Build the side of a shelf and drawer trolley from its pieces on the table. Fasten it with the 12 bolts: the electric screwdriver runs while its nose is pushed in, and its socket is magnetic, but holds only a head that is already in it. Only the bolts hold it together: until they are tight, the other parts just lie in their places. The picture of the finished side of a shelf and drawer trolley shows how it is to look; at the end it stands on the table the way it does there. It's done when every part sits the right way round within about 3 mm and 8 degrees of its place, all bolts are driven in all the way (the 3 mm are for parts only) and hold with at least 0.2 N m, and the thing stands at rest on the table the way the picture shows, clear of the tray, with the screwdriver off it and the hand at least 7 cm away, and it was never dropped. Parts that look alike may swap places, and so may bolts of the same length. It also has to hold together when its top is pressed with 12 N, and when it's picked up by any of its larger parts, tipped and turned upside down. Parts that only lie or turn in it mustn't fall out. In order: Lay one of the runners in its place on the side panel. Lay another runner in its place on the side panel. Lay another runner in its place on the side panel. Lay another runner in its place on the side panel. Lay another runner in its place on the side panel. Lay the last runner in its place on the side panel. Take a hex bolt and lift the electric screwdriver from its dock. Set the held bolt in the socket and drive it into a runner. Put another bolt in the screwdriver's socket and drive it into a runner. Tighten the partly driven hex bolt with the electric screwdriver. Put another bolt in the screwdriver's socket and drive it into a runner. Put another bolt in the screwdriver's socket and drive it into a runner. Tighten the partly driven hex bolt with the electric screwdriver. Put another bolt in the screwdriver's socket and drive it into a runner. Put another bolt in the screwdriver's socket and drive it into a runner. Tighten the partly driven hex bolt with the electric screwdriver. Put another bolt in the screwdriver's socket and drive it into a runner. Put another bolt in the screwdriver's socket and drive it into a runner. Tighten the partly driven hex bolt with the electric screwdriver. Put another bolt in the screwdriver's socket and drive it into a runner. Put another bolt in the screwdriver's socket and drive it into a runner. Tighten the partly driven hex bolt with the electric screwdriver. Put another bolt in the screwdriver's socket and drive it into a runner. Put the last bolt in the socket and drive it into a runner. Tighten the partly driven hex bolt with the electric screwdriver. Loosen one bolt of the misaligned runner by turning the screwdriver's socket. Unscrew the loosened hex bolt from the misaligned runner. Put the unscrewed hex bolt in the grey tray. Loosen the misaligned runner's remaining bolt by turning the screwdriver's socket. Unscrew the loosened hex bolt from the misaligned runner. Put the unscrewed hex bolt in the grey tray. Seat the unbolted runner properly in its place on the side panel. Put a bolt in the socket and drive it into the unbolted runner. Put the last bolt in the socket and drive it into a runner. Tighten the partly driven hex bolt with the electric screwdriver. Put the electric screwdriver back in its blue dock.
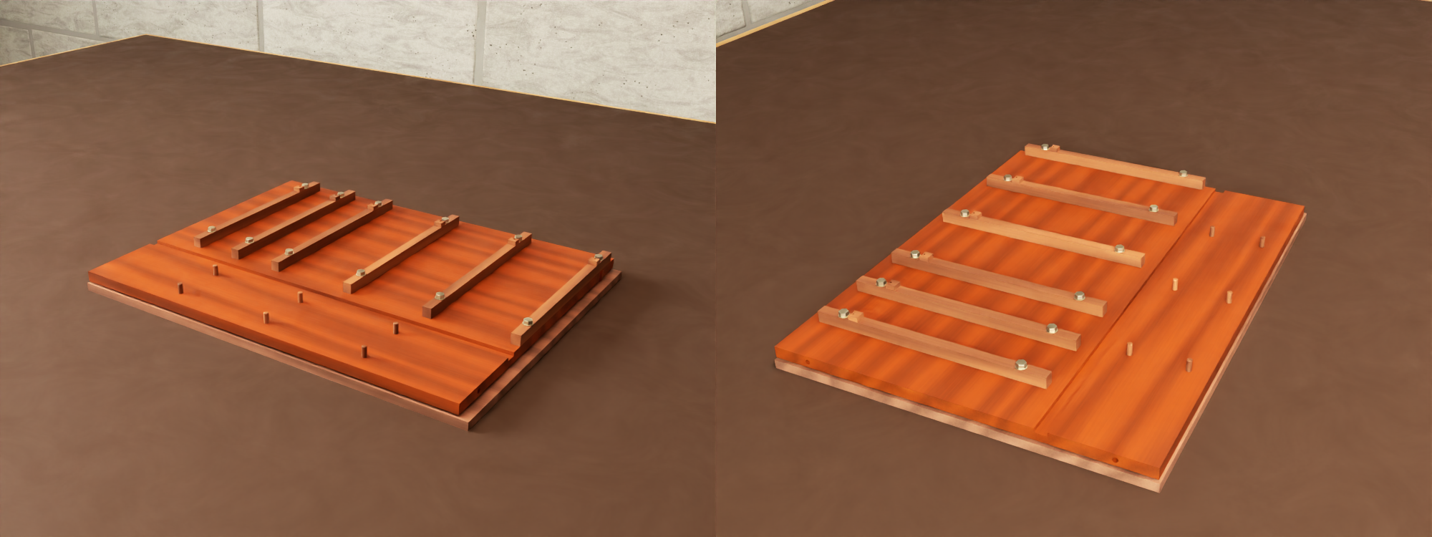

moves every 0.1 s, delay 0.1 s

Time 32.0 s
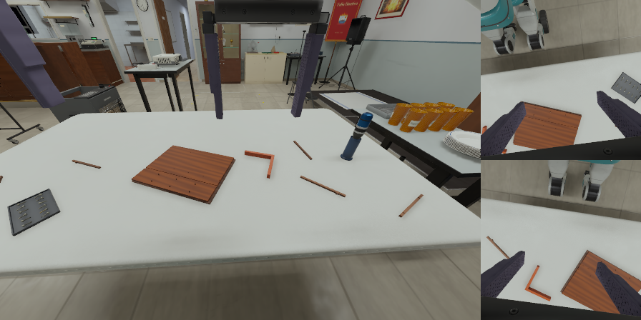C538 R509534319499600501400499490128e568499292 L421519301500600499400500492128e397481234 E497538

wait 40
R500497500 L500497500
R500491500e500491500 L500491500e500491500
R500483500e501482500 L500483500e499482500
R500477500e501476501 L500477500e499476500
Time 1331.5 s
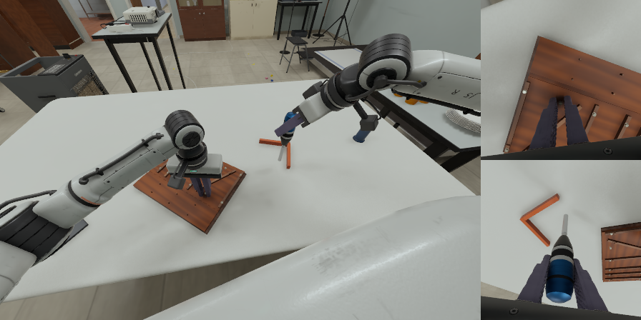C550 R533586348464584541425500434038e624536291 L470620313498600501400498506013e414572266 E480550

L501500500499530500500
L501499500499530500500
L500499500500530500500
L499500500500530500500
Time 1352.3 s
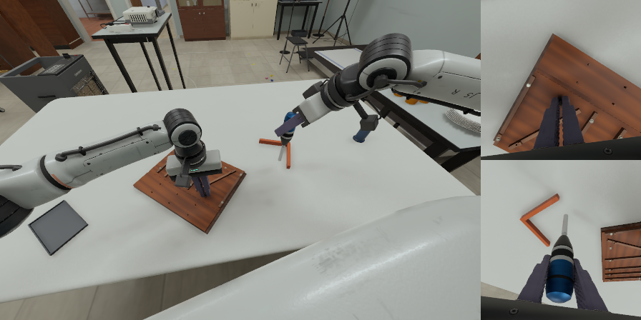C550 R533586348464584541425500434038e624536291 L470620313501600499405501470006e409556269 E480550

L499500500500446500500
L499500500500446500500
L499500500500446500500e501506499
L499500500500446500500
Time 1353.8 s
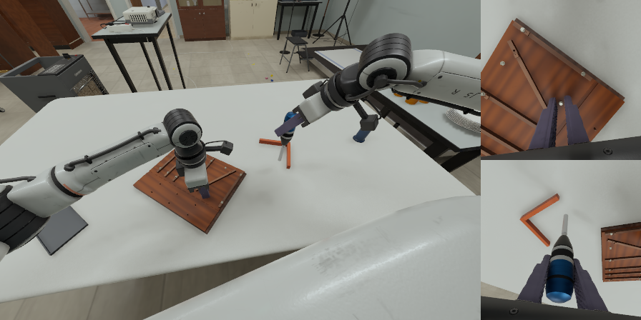C550 R533586348464584541425500434038e623536291 L470620311501600501527500404014e410563268 E480550

hold
L500500500500504500500
L500500499500523500500
L500500499500544500500e496490501
L499500500500552500500
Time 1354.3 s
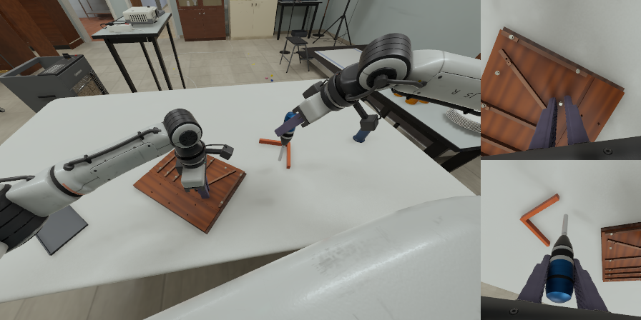C550 R533586348464584541425500434038e623536291 L470620311501600500503500400014e410563268 E480550

L499499500500553500500
L500500500500554500500
L500500500500554500500e498491502
L500500499500554500500
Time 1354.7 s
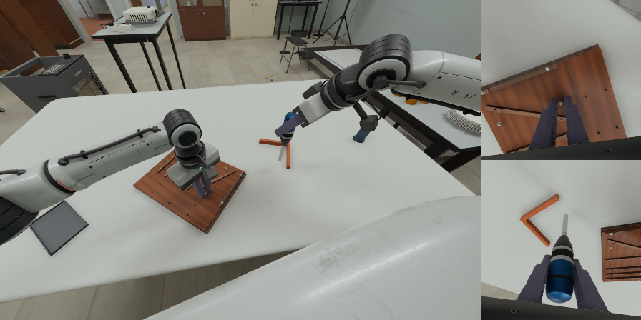C550 R533586348464584541425500434038e624536291 L469620312501600500428500430014e409559269 E480550

L500499499500554500500
L500500500500554500500
L500500501500554500500e500491502
L500500500500554500500
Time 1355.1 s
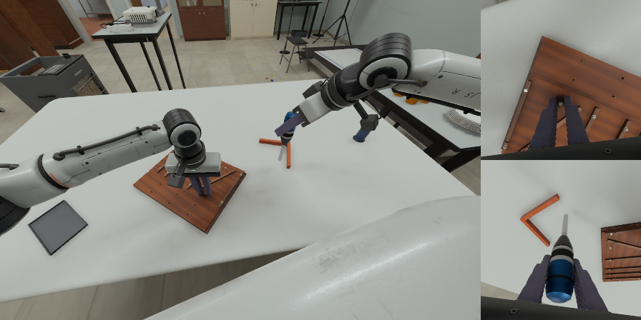C550 R533586348464584541425500434038e624536291 L470620313501600499400501506014e408556269 E480550

L500499499500554500500
L500500499500554500500
L500500500500554500500
L500500500500553500500e501492502
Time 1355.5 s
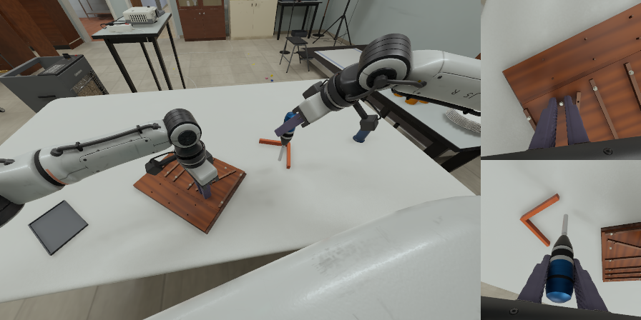C550 R533586348464584541425500434038e624536291 L471620313500600499437501578014e408553270 E480550

L500499500501553500500
L500499500501554500500
L500500500500554500500
L500500500500554500500
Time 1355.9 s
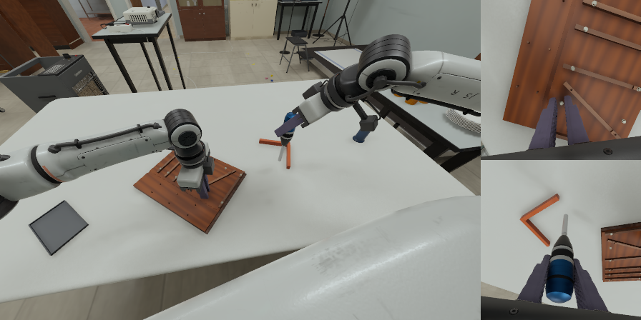C550 R533587348464584541425500434038e624536291 L472620313499600500515500599014e408550270 E480550

L500500500500554500500e500493501
L500500500500554500500
L500500500501554500500
L500500500500554500500
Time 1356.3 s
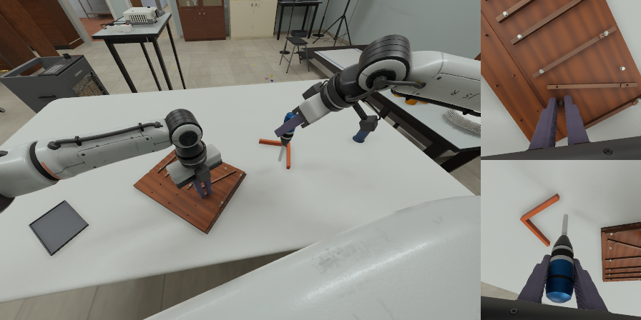C550 R533587348464584541425500434038e624536291 L472620311499600500583500556014e409548271 E480550

L500500500500554500500
L500500500500553500500e500495501
L499500500500550500500
L500499501500531500500
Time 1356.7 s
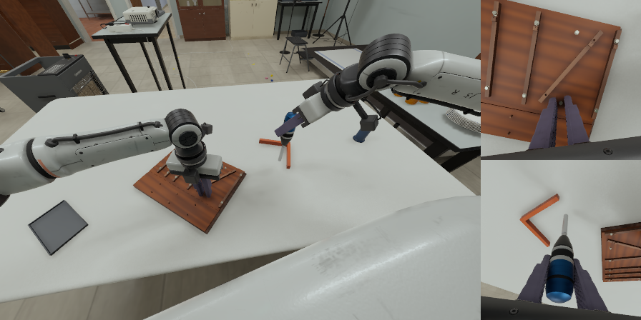C550 R533586348464584541425500434038e624535291 L471620311500600501597501477014e409546271 E480550

L500500500500510500500
hold
L500500500500500500486
hold
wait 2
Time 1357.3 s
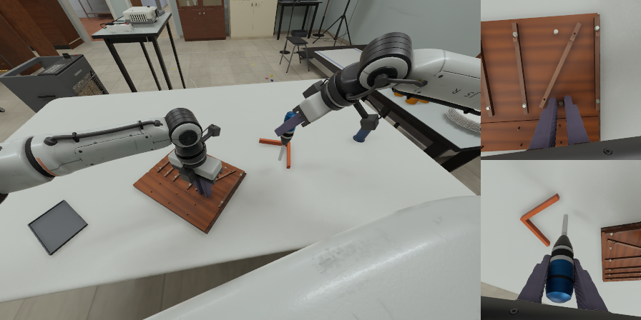C550 R533586348464584541425500434038e623536291 L471620311500600501592501460014e409546271 E480550

hold
hold
L500500500500496500500
L500500499500477500500
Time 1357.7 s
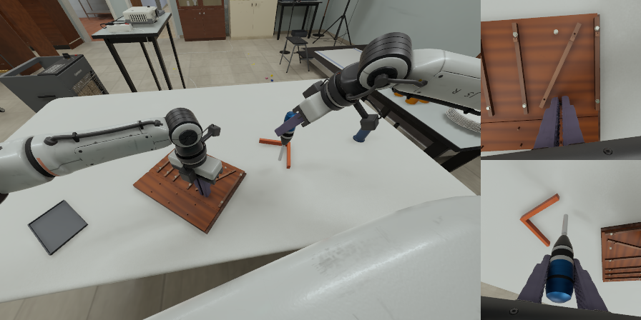C550 R533586348464584541425500434038e623536291 L471620311500600501592501460006e409546271 E480550

L500500499500457500500
L500500500500448500500e499501499
L500500500500446500500
L500500499500446500500
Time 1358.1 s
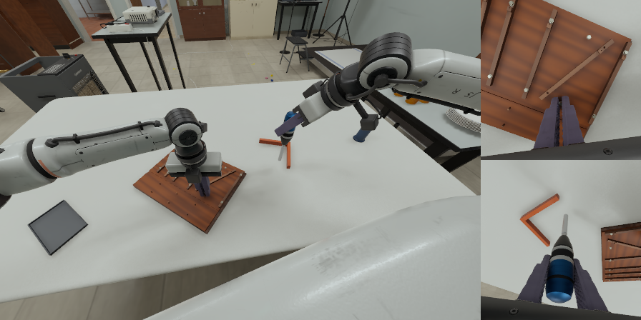C550 R533586348464584541425500434038e624536291 L472620311499600501599501514006e409547271 E480550

L500500499500446500500
L500500499500446500500e500502499
L500500499500446500500
L500500499500446500500
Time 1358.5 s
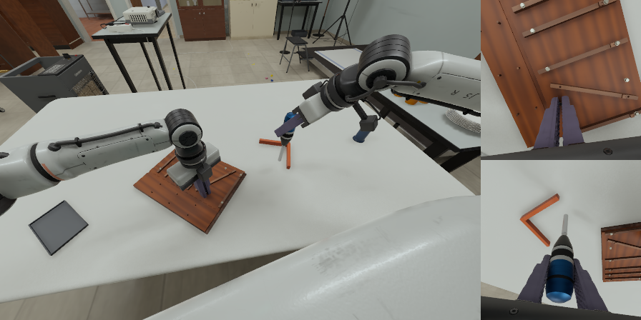C550 R533587348464584541425500434038e624536291 L472621312499600500556500583006e409550270 E480550

L500500499500446500500
L500500499499446500500e500503500
L500500499499446499500
L500500500500447500500
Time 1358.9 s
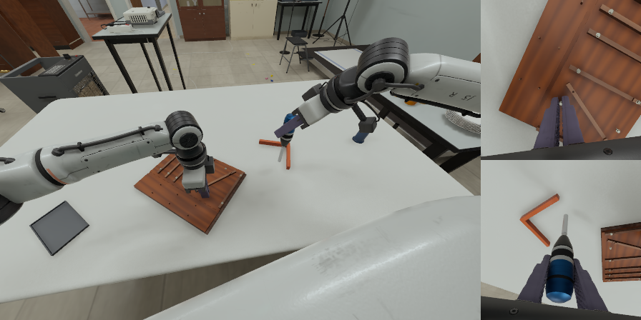C550 R533587348464584541425500434038e624536291 L472621313499600500477500597006e409552270 E480550

L500500500500447500500
L500500499500446500500e500504499
L500500499500446500500
L500500500500446500500
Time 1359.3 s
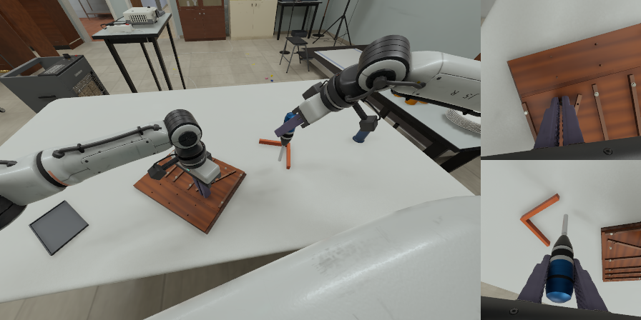C550 R533587348464584541425500434038e624536291 L471621313500600499413500549006e408554270 E480550

L500500500499446499500e500506499
L500500500500446499500
L500500500500446500500
L500500500500446500500
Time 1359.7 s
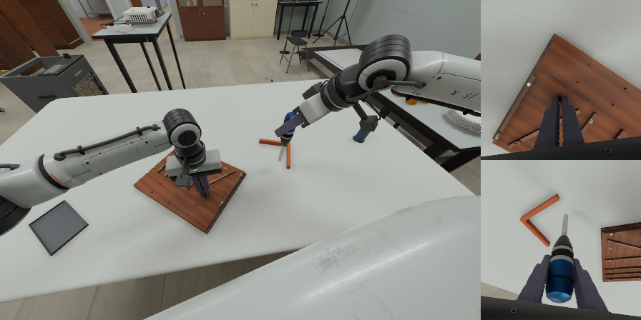C550 R533587348464584541425500434038e624536291 L470620313501600499405501468006e409556269 E480550

L500500500500446500500e501505499
L500500500500446500500
L500500500500447500500
L500500500500446500500
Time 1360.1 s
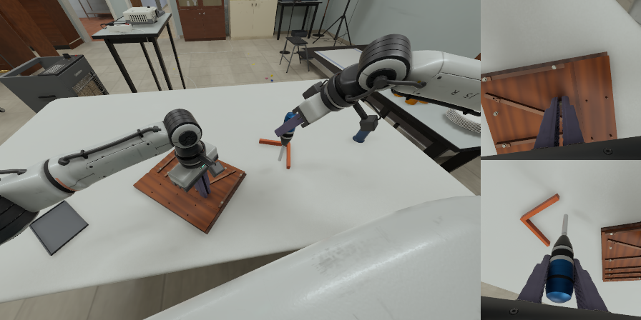C550 R533586348464584541425500434038e624536291 L469620312501600500460500409006e409559269 E480550

L500500500500450500514e501506499
L500500500501469500508
hold
L500500500500499500500
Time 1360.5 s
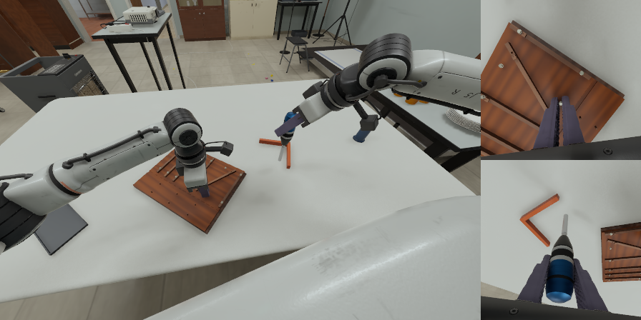C550 R533586348464584541425500434038e623536291 L470620311501600501526501403016e410562268 E480550

hold
hold
hold
hold
hold
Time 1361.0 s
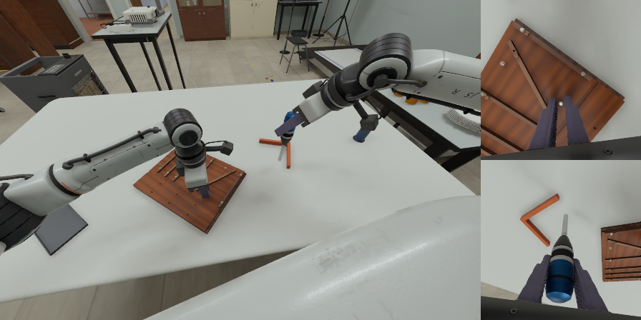C550 R533586348464584541425500434038e623536291 L470620311501600501527501404014e410562268 E480550

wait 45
L500500499500504500500
L500500500500523500500
L500499500500543500500
L499500500500552500500
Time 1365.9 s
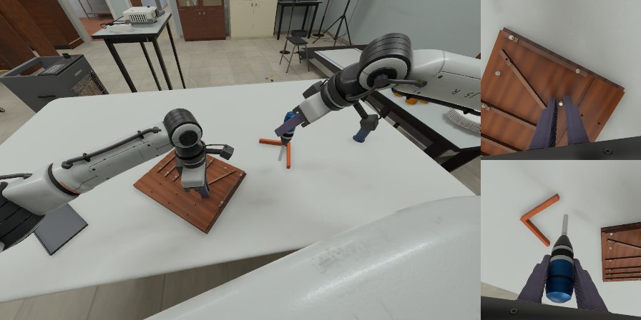C550 R533586348464584541425500434038e624536291 L470620311501600501502501400014e410561268 E480550

L499501500500554500500e497490501
L500500500500554500500
L500500500500554500500
L500500500500554500500
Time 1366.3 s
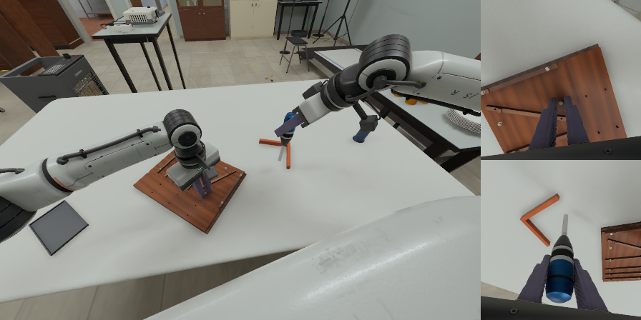C550 R533587348464584541425500434038e623536291 L469620312501600500428501431014e409558269 E480550

L500499500500553500500
L500500499500553500500e500491502
L500500499500554500500
L500500500500554500500
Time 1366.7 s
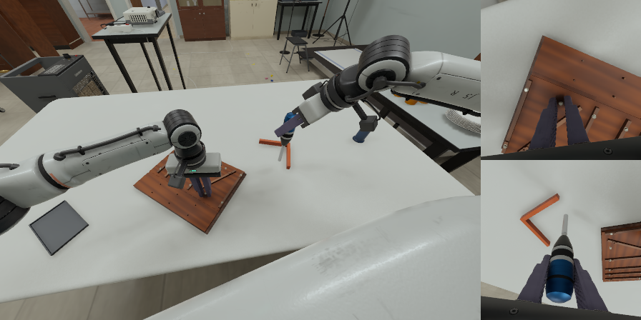C550 R533587348464584541425500434038e624536291 L470621313501600499400501506014e408556269 E480550

L500500500500554500500
L500500499500554501500
L500500499500554501500
L500500500500554500500e499492502
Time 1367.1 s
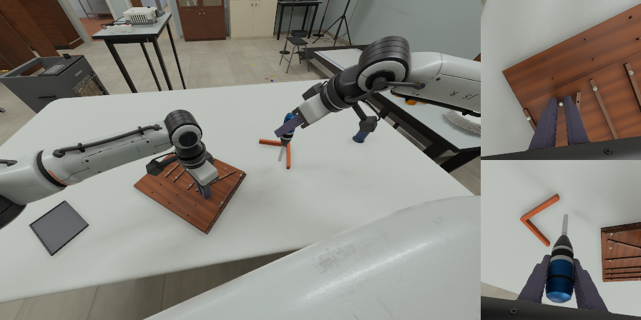C550 R533587348464584541425500434038e624536291 L471621313499600499437500578014e409553270 E480550

L500500500500554500500
L499499500500554500500
L500499500500554500500
L500500500500553500500e500494500
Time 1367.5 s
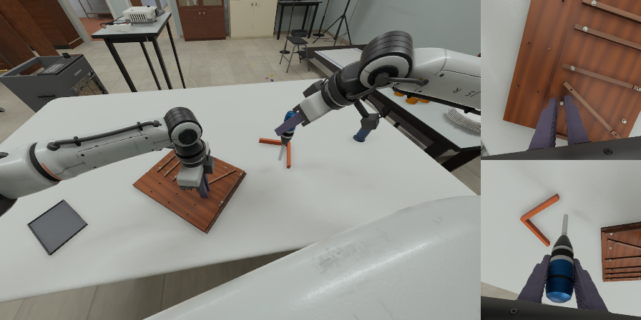C550 R533586348464584541425500434038e623536291 L472619312499600500515501599014e408550270 E480550

L500500500500553500500
L500500500500554500500
L500501500500554500500
L500500500500554500500
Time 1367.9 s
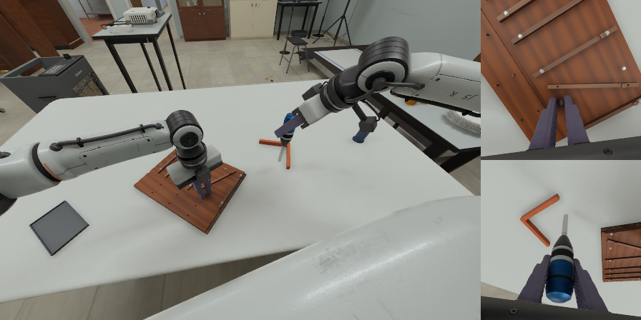C550 R533587348464584541425500434038e624536291 L472621311499600500583501556014e409549271 E480550

L500499500500554500500e498494500
L500499500500554499500
L500500500500550499500
L500499500500531500500
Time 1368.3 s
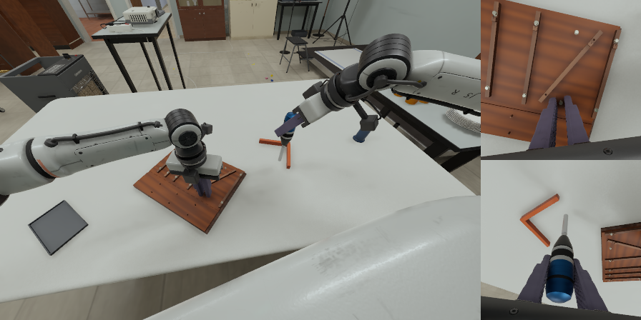C550 R533586348464584541425500434038e623536291 L471620310500600501597500477014e408547271 E480550

hold
L500500500500501500500
L500501500500500500486
L500500500
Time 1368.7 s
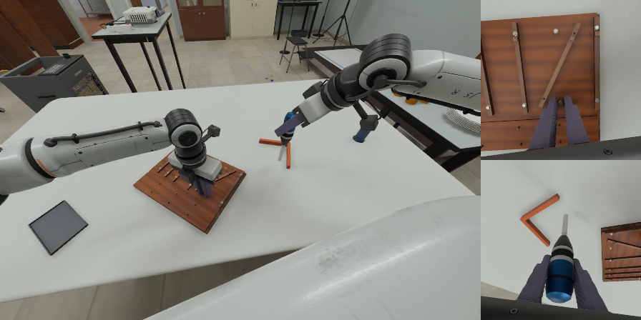C550 R533586348464584541425500434038e623536291 L471620310500600501592501460014e408546271 E480550

hold
hold
L500500500500496500500
L500500500501477500500e499499500
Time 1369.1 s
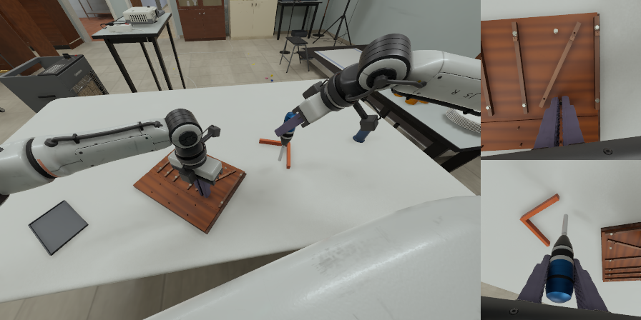C550 R533586348464584541425500434038e624536291 L471620310500600501592501461006e409546271 E480550

L500500500501456500500
L500500500500448500500
L500500500500446500500
L500500500500446500500e500501499
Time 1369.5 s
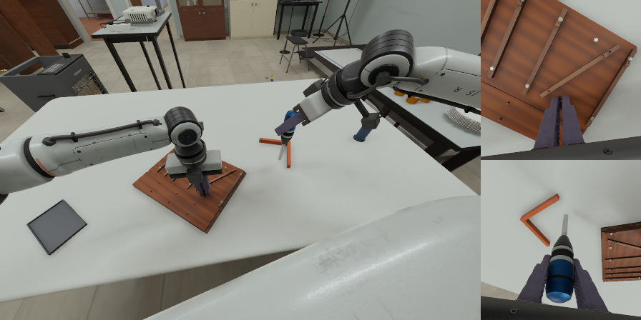C550 R533585348464584541425500434038e623535291 L472619311499600501597501524006e408546271 E480550

L499500500500446500500
L499500500500446500500
L499500500500446500500
L499500500500446500500e500503500
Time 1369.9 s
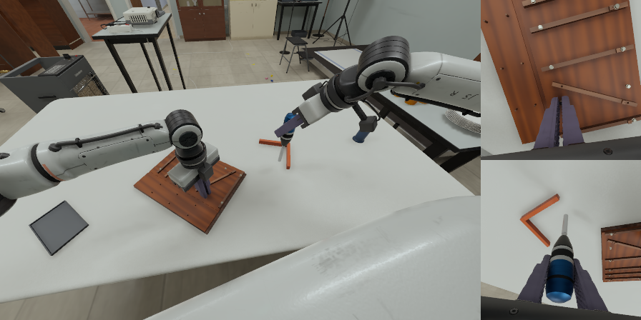C550 R533587348464584541425500434038e623536291 L472621312499600500547500588006e408549270 E480550

L499500500500446500500
L499500500500447501500
L499501499499447501500
L499501499499446500500e500503499
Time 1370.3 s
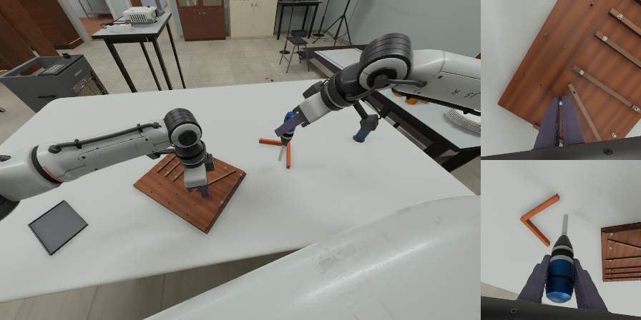C550 R533586348464584541425500434038e623536291 L472620313499600500467500595006e408551270 E480550

L499501499500446500500
L500501498500446500500
L500500498499446500500
L500500498499446500500e501505500
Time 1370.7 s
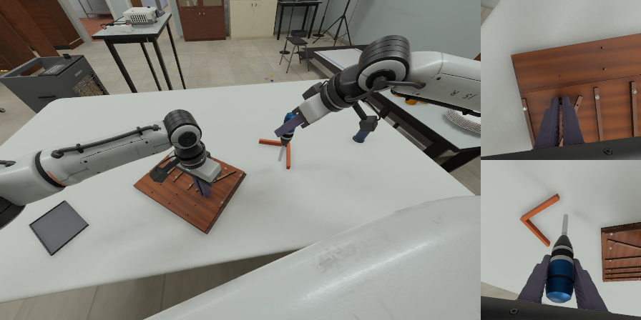C550 R533587348464584541425500434038e623536291 L470620314500600500408500539006e408554269 E480550

L500501499499446500500
L500500499499447500500
L500500499500447500500
L501500499500446500500e500505499
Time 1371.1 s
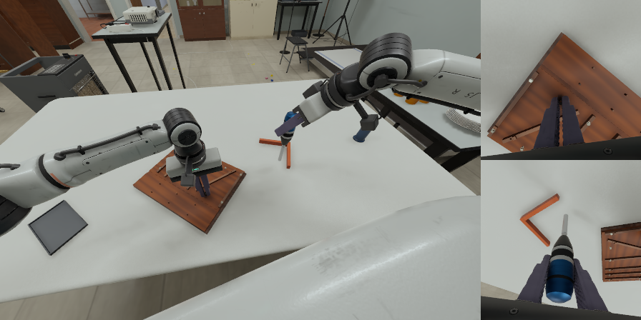C550 R533586348464584541425500434038e624536291 L469620313501600499409500459006e409556269 E480550

L501500499500446499500
L501500499500446499500
L501500499500446499500
L501500499500447500500e503507499
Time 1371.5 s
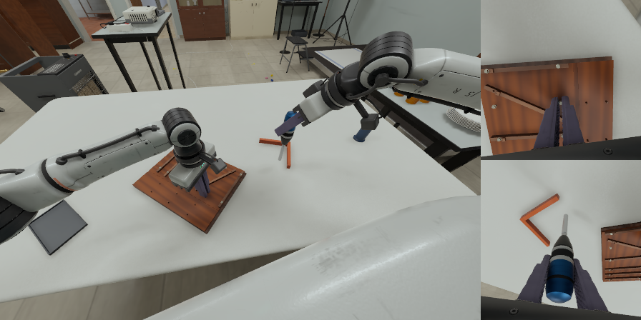C550 R533586348464584541425500434038e624536291 L469619312501600501469501405006e409559269 E480550

L501500500500450500514
L501501500500469499508
L501501500500490499500
hold
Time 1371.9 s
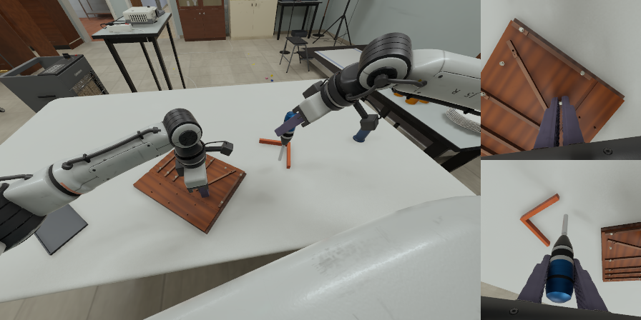C550 R533586348464584541425500434038e623536291 L470620311501600501527501404012e410562268 E480550

hold
hold
hold
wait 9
L500499500500512500500
